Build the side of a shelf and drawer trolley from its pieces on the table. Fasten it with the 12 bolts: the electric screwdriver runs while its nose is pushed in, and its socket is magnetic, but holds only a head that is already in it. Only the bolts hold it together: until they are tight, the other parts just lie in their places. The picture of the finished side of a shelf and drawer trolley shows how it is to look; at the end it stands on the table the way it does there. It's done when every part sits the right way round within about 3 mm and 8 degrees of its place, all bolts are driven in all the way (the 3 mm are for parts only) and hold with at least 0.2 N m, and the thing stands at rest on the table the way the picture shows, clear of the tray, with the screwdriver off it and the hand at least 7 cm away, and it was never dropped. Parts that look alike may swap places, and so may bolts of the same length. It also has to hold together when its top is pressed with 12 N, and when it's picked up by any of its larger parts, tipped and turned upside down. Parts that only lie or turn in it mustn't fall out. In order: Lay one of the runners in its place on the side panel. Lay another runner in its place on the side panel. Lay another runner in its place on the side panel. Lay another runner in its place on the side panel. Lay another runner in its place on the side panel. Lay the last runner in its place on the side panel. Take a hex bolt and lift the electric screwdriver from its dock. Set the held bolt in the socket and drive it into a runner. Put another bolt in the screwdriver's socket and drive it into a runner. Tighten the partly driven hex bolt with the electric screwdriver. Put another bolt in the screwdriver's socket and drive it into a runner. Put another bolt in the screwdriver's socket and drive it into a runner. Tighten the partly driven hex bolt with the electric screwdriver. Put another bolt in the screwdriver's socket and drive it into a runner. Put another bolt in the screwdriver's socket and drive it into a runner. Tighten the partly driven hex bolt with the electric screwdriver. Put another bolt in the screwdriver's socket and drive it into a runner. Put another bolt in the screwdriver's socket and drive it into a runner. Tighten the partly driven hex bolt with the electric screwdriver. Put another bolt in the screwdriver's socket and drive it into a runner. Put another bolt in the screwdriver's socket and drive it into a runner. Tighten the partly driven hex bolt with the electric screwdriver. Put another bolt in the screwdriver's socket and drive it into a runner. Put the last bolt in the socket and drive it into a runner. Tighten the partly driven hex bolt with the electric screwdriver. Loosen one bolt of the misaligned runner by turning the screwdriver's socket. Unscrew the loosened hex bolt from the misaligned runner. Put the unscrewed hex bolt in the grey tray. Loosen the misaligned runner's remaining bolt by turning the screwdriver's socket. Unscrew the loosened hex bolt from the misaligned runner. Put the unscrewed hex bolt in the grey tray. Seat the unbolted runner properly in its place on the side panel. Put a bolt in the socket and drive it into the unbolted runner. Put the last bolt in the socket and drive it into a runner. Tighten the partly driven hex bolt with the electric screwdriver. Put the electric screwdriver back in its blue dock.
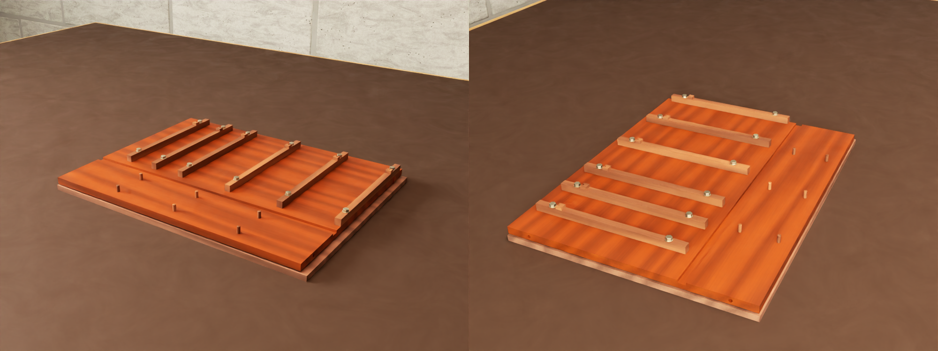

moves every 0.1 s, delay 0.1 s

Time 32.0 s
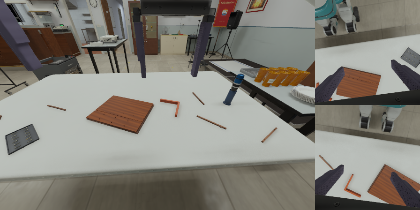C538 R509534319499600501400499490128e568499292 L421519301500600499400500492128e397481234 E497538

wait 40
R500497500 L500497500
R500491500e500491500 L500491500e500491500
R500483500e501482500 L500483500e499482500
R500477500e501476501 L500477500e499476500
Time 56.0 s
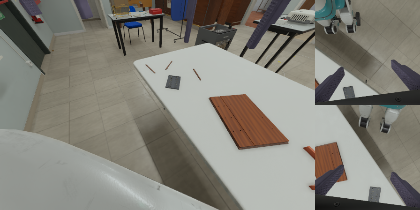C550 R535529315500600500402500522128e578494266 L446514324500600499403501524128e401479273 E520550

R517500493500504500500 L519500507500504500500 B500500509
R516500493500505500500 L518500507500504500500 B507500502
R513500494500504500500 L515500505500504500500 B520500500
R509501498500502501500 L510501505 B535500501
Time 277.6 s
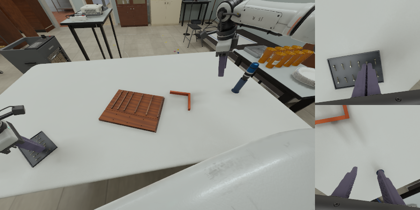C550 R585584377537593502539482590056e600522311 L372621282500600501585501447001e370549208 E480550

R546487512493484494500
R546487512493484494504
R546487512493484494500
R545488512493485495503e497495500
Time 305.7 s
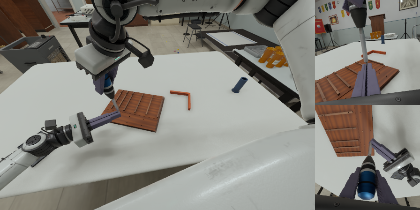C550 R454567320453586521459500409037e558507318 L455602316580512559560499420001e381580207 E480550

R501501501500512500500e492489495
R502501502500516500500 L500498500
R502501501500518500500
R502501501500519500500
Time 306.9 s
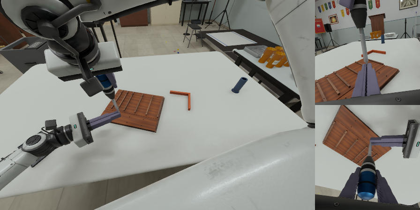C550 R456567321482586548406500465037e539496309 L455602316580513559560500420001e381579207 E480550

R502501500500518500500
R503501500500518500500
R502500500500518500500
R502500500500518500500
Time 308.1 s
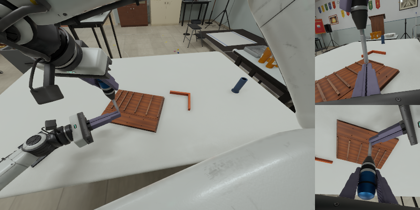C550 R458568320501586551400500503037e528495304 L455602316580512559560500420001e381580207 E480550

hold
hold
hold
hold
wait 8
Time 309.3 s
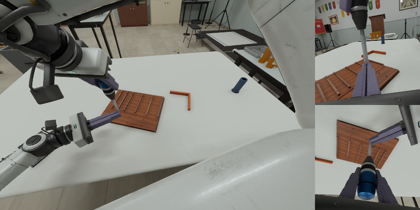C550 R458568320501586551400500503037e528495304 L455602316580512559560500420001e381580207 E480550

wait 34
L500500500500500500515
L500500500500500500510
hold
hold
hold
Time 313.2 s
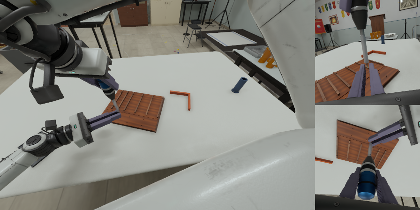C550 R458568320501586551400500503037e528495304 L455602316580512559560500420011e381580207 E480550

hold
R501499502 L498500497
R504498508500498500500 L492499493
R499500516500494500500 L483499489498500502500
R486506522500489500500 L474502485493500506500
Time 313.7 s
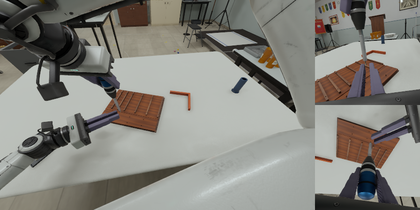C550 R458567323500586551400499500037e529495304 L453602314580513559560499420011e381579205 E480550

R474513526500485500500 L469504484490500509503
R468516529500483500500 L469507485487499511500
R467517530500482500500e490520506 L471508487486499512500
R467517530501482500500 L471508488486499512496
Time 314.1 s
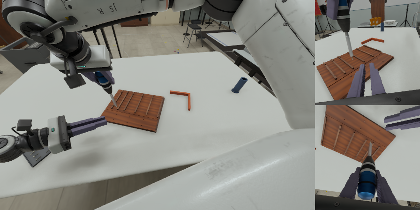C550 R447574335489586549403500478037e527502308 L440603307575534556561494421014e374566200 E480550

R469515527501483501500 L470508488486498512500
R475516523500486501500 L470507488486497512500
R483516517501490500500 L470507488486497512494
R491516508501494500500 L470506488486497513500
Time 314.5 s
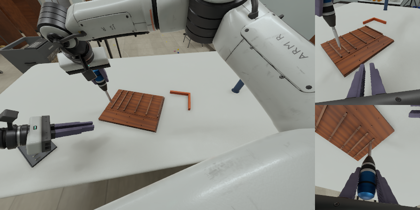C550 R435581347478586546410500456037e523511310 L427606301565558549565489425007e371555197 E480550

R496513501 L469506487487497513500
R499506499 L469505487487497513500
L469505487487496513500
L468506487487496513500
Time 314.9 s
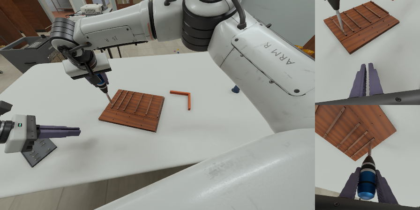C550 R433586348476586545412500453037e521515311 L413607295550578537572487431007e370551198 E480550

L468506486487496513503
L470505487488496514503
L470504487488496514493
L468504486488495514500
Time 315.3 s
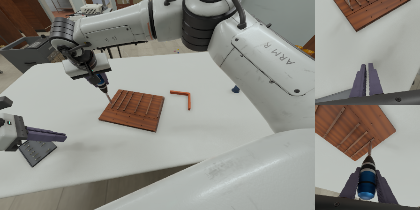C550 R433586348476586545412500453037e521515311 L399609289531592523578489439009e370549200 E480550

L468504487489495514500
L468503487489495514500
L471506488490496513500
L478513490492497511500
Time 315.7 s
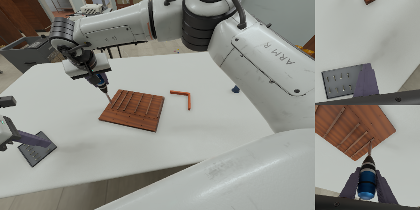C550 R433586348476586545412500453037e521515311 L386611283510599508584496446000e370549205 E480550

L485518493494498508500
L493518496497499504500
L498514498
hold
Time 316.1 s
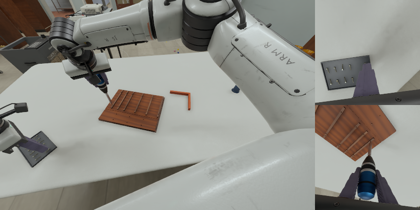C550 R433586348476586545412500453037e521515311 L380618280500600500586500449000e370551207 E480550

L500502500
hold
hold
hold
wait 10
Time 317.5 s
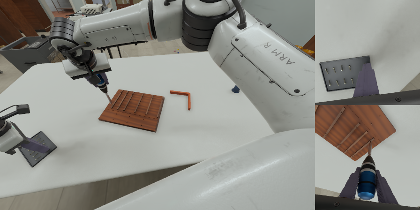C550 R433586348476586545412500453037e521515311 L380619280500600501586500449000e370551207 E480550

hold
hold
hold
hold
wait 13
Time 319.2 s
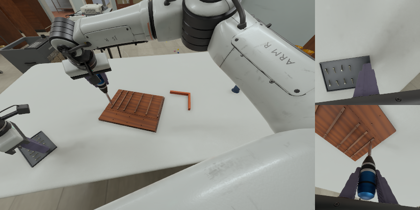C550 R433586348476586545412500453037e521515311 L380619280500600501586500449000e370551207 E480550

hold
hold
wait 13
R500500500 L500502500
R500502500 L500505501
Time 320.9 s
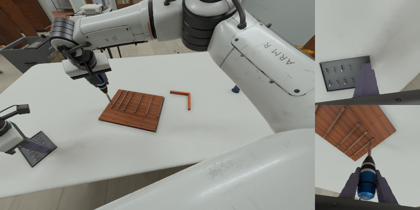C550 R433586348476586545412500453037e521515311 L380619280500600501586500449000e370551207 E480550

R499503500 L501507501
R499502501 L501507501
R501501501 L499504501e500497500
R502500499 L498501501
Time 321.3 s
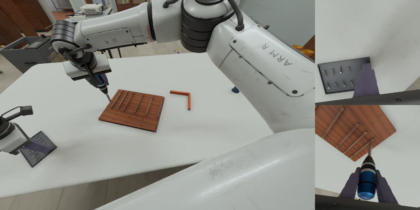C550 R433587348476586545412500453037e521516311 L380622281500600501586500449000e370552208 E480550

R501500498 L497501502
R499500497 L495501503
R498500499 L493501504
R498500502 L494501504500500500514
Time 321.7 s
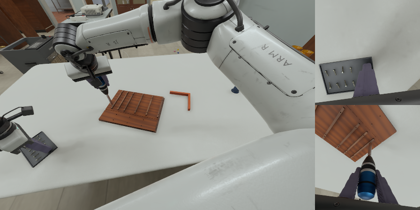C550 R433588348476586545412500453037e521516311 L379622282500600501586500449000e370552209 E480550

L494500500500501500511
R501499500 L492498494
L493497493
R501499499 L497497497
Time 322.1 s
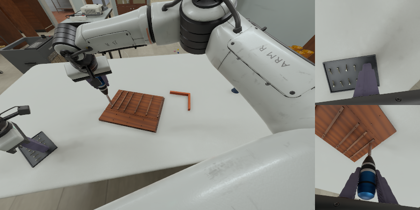C550 R433589348476586545412500453037e521517311 L376622281501600501585500448006e370552208 E480550

hold
hold
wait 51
R501500500
R501502500
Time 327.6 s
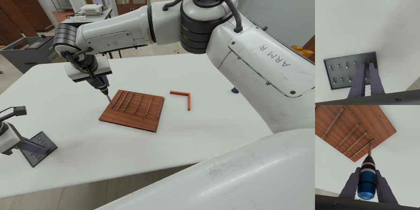C550 R433589348476586545412500453037e521517311 L375622281500600501585500448011e370551207 E480550

R500503499
R500502498
R499501499
R498500500
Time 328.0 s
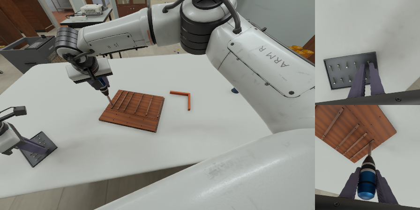C550 R433590348476586545412500453037e521517312 L375622281500600501585500448011e370551207 E480550

R499499501
R500499502
R502499501
R503499499
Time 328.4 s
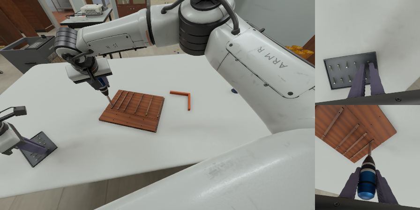C550 R433590348476586545412501453037e520518311 L375622281500600501585500448011e370551207 E480550

R501499498
R498500498
R497500499
R499500502
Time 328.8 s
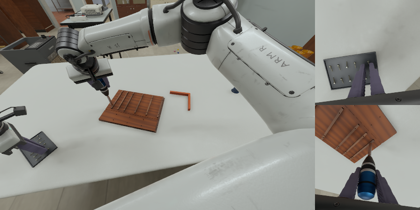C550 R433590348476586546412500453037e521517312 L375622281500600501585500448011e370551207 E480550

R501500502
R502500500
hold
hold
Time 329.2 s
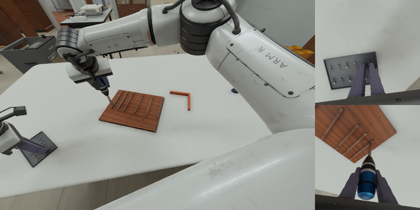C550 R433590348476586545412500453037e521517312 L375622281500600501585500448011e370551207 E480550

R500500500
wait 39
R500501500
R500503500
R499505499
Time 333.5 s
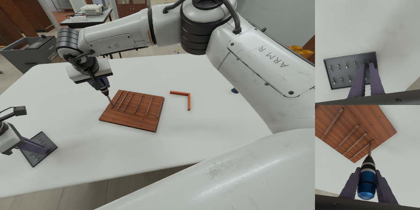C550 R433590348476586545412500453037e521517312 L375621281500600501585500448011e370551207 E480550

R499506500
R499506500
R500506500
hold
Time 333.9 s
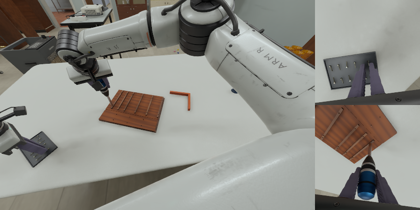C550 R433591348476586546412501453037e520518312 L375621281500600501585500448011e370551207 E480550

hold
hold
hold
hold
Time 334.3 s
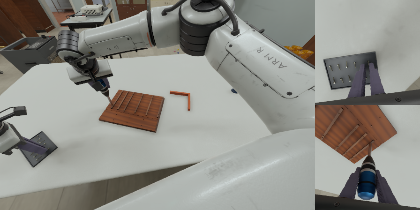C550 R433591348476586546412501453037e520518312 L375621281500600501585500448011e370551207 E480550

hold
hold
hold
hold
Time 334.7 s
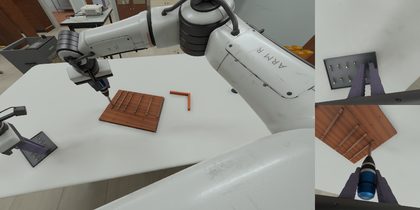C550 R433591348476586546412501453037e520518312 L375621281500600501585500448011e370551207 E480550

hold
hold
hold
R500503500
